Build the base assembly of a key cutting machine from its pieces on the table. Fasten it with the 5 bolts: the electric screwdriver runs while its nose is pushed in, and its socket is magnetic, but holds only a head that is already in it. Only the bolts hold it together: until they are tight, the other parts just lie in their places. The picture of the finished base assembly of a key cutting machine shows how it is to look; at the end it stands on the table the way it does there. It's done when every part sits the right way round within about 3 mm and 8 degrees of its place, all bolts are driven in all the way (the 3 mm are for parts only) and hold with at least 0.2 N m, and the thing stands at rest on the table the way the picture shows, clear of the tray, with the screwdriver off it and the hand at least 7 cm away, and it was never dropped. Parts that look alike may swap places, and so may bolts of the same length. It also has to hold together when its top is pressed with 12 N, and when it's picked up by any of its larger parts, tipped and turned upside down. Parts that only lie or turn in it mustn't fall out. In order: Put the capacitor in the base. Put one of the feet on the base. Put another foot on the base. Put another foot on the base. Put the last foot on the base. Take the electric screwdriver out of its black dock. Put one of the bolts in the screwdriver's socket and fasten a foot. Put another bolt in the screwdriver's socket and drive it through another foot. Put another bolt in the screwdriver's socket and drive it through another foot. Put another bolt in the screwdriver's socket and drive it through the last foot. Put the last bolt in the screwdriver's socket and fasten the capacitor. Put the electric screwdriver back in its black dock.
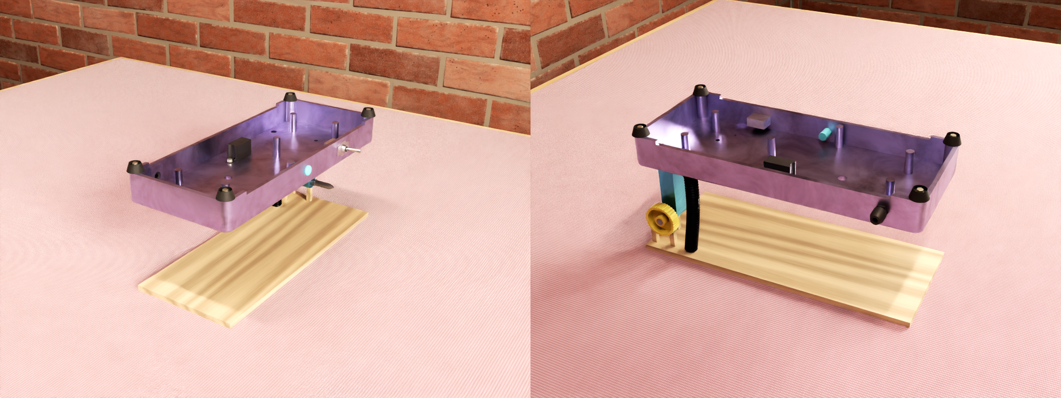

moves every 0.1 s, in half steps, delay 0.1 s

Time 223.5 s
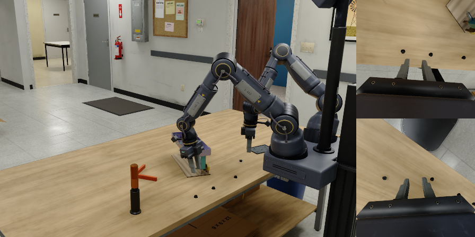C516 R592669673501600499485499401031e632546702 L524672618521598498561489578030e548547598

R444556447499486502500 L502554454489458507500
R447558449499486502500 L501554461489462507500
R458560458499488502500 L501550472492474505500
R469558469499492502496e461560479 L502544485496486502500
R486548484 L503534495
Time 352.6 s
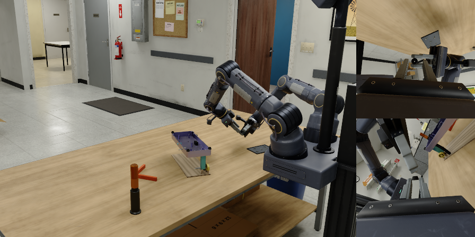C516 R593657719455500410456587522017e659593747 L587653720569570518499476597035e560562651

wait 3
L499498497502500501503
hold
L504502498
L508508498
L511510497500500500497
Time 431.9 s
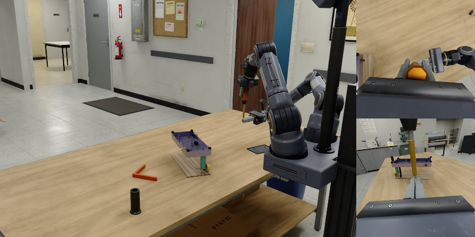C516 R599650751413511452452501588002e698589751 L598613755490591541597500524029e601540655

L500504493
L500504496
L500504496
L500504496
L500506496
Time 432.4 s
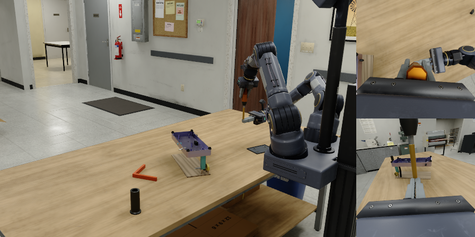C516 R599650751413511452452501588002e698588751 L598614755490591541597500524029e601540655

L500506496
L502508497
hold
hold
hold
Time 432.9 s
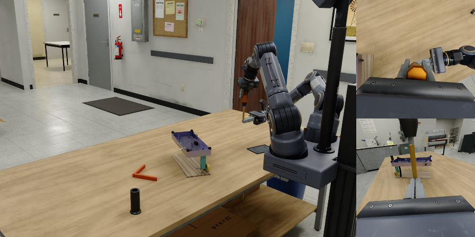C516 R599650751413512452452501588002e698588751 L598615755489591541597500524029e601540655

hold
hold
hold
hold
hold
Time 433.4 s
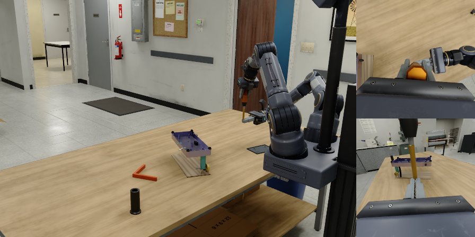C516 R599650751413511452452501588002e698588751 L598615755489591541597500525029e601540655

hold
hold
hold
hold
hold
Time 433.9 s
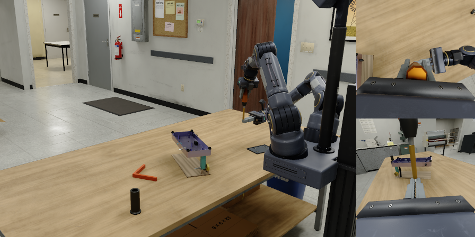C516 R599650751413511452452501588002e698588751 L598615755489591541597500525029e601540655

hold
hold
hold
hold
hold
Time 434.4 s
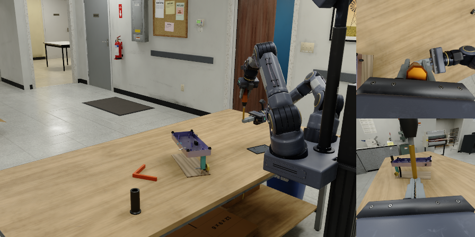C516 R599650751413511452452501588002e698588751 L598615755489591541597500525029e601540655

hold
hold
hold
hold
hold
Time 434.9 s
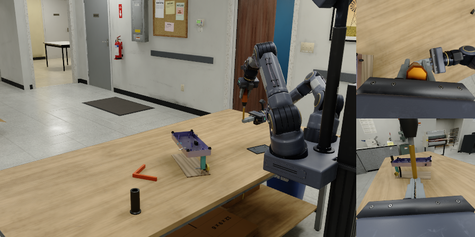C516 R599650751413511452452501588002e698588751 L598615755489591541597500525029e601540655

hold
hold
hold
hold
hold
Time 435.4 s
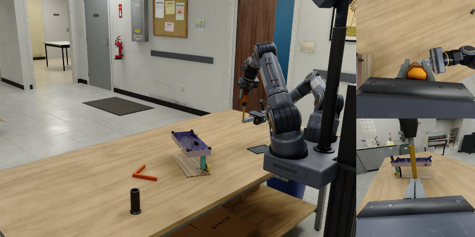C516 R599650751413511452452501588002e698588751 L598615755489591541597500525029e601540655

hold
hold
hold
hold
hold
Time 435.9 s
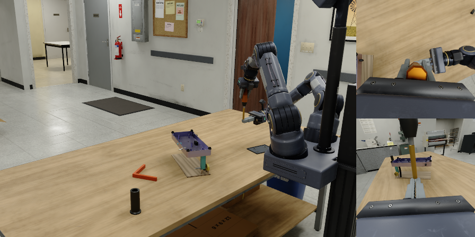C516 R599650751413511452452501588002e698588751 L598615755489591541597500525029e601540655

hold
hold
hold
hold
hold
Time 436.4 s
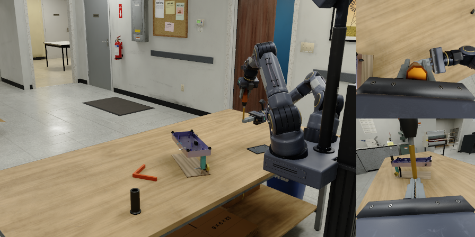C516 R599650751413511452452501588002e698588751 L598615755489591541597500525029e601540655

hold
hold
hold
hold
hold
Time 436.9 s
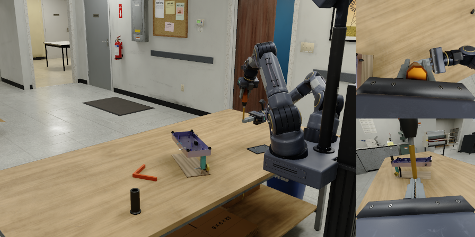C516 R599650751413511452452501588002e698588751 L598615755489591541597500525029e601540655

hold
hold
hold
hold
hold
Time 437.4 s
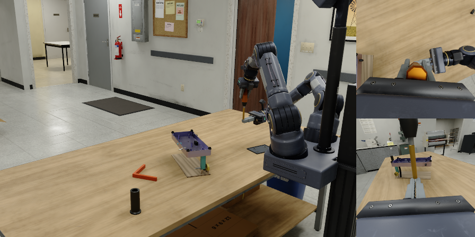C516 R599650751413511452452501588002e698588751 L598615755489591541597500525029e601540655

hold
hold
hold
hold
hold
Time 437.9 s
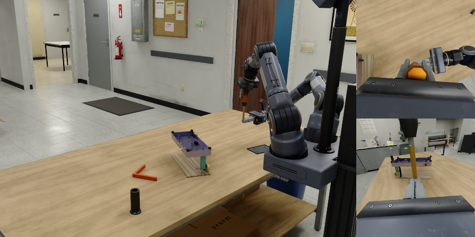C516 R599650751413511452452501588002e698588751 L598615755489591541597500525029e601540655

hold
hold
hold
hold
hold
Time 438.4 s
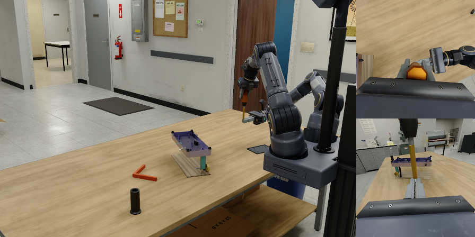C516 R599650751413511452452501588002e698588751 L598615755489591541597500525029e601540655

hold
hold
hold
hold
hold
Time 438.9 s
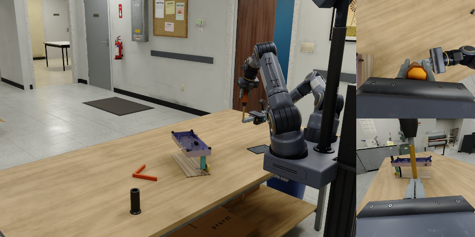C516 R599650751413511452452501588002e698588751 L598615755489591541597500525029e601540655

hold
hold
hold
hold
hold
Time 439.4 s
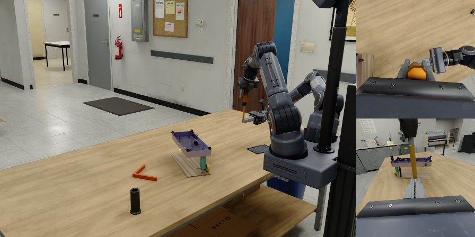C516 R599650751413511452452501588002e698588751 L598615755489591541597500525029e601540655

hold
hold
hold
hold
hold
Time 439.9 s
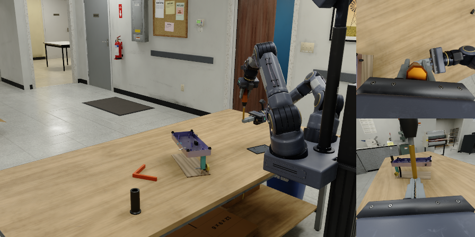C516 R599650751413511452452501588002e698588751 L598615755489591541597500525029e601540655

hold
hold
hold
hold
hold
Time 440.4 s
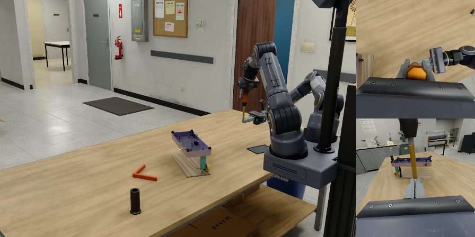C516 R599650751413511452452501588002e698588751 L598615755489591541597500525029e601540655

hold
hold
hold
hold
hold
